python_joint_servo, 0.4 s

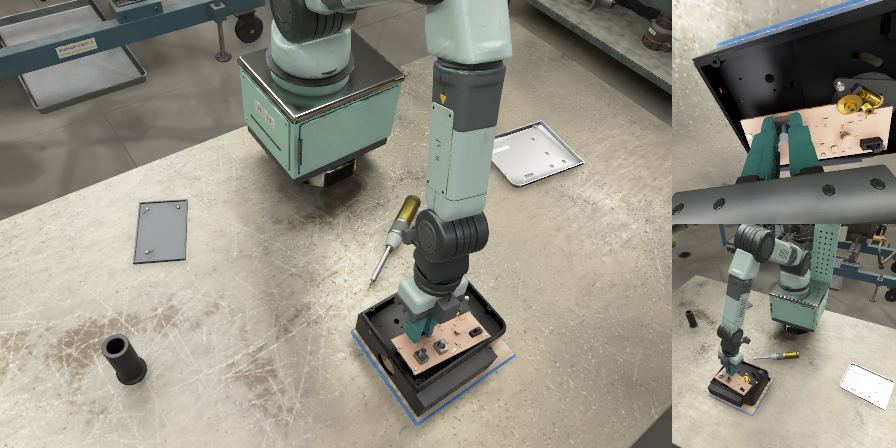R joints 4 49 -7 109 5 14 -6, 483 -128 88, 14 -10 -99, 12 99 -8, 15. Camera 662 -489 829, -46 40 -80, 57 82 8
arm.servo_j([0.071, 0.857, -0.125, 1.895, 0.083, 0.246, -0.111])
arm.gripper.move(0.015)

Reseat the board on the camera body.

arm.servo_j([0.069, 0.856, -0.127, 1.898, 0.082, 0.240, -0.112])
arm.gripper.move(0.000)
